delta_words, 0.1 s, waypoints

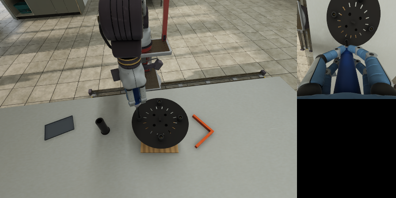R -55 361 290, -1 100 1, 32 1 -95, 3, tips 18 -9 146, 18 11 146, -18 10 146, -18 -9 146. Base. Camera 672, -2 78 62, 100 3 0

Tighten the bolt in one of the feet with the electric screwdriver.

R right 2 down 1 away 1 cw 13 close 3t497516492i504476487m504475486r504525485 B500500500
